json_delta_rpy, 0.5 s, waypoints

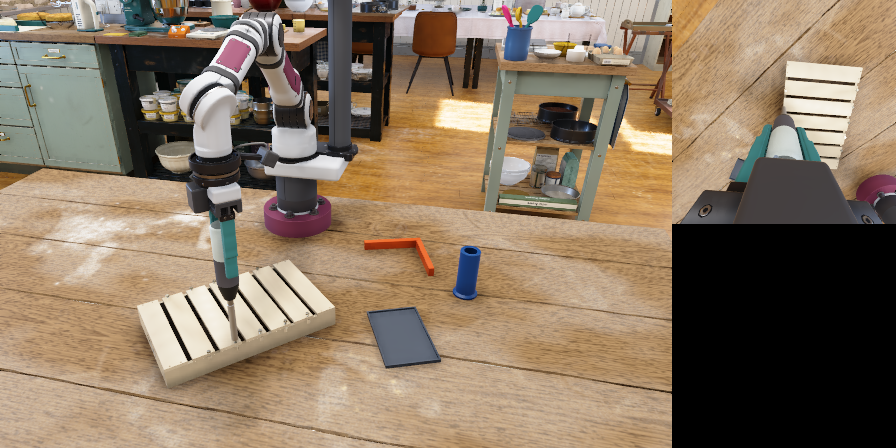R 507 47 957, 0 -1 -100, -73 -69 0, 35. Camera 1113 360 1376, -86 -20 -47, -23 97 0

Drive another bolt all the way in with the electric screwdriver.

{"arm": {"position": {"x": -3.5, "y": -2.6, "z": -1.1}, "rotation": {"roll": 0.3, "pitch": -0.3, "yaw": 0.0}, "grip": 0.01}}
